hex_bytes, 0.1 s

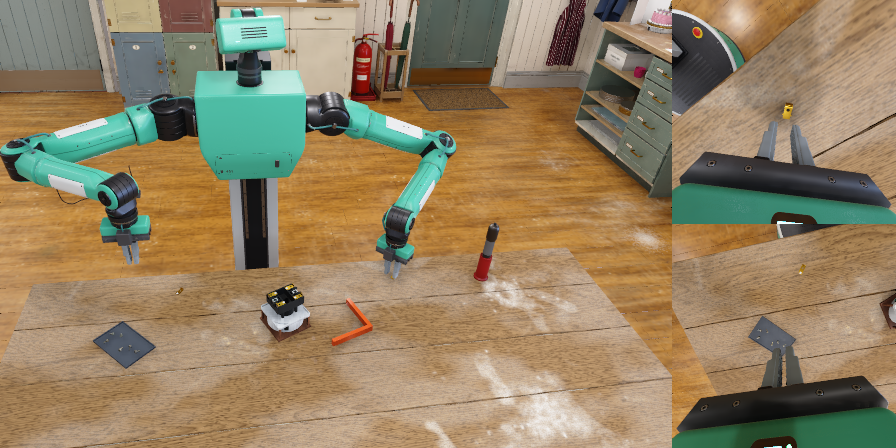R -480 914 1083, 0 100 1, 99 0 17, 7. L 238 1131 1325, -1 100 1, 81 1 -58, 20. Base. Camera 1166, 3 58 81, 100 -5 0

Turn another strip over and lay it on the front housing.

800800800800800800ECA8057FE80C800800800D11800800800
